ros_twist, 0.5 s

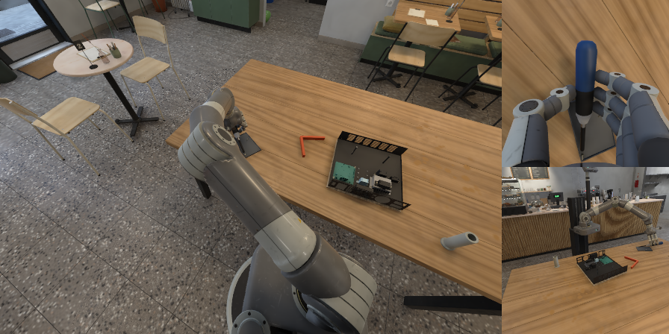R 714 412 64, 44 1 -90, 48 -85 23, 26, tips 0 -26 175, 30 22 178, 0 23 178, -30 23 177. Base. Head 12 56. Camera 10 172 782, 55 12 -83, 21 -98 0

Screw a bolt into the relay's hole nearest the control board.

twist: {linear: {x: -0.024, y: -0.012, z: -0.003}, angular: {x: 0.00, y: -0.01, z: -0.02}}
gripper: {position: 0.011}
thumb: {thumb_x: 0.000, thumb_y: 0.000, thumb_z: 0.000}
index: {index_x: 0.000, index_y: 0.000, index_z: 0.000}
middle: {middle_x: 0.000, middle_y: 0.000, middle_z: 0.000}
ring: {ring_x: 0.000, ring_y: 0.000, ring_z: 0.000}
cmd_vel: {linear: {x: 0.000, y: 0.000}, angular: {z: 0.000}}
head: {pan: 0.00, tilt: 0.00}
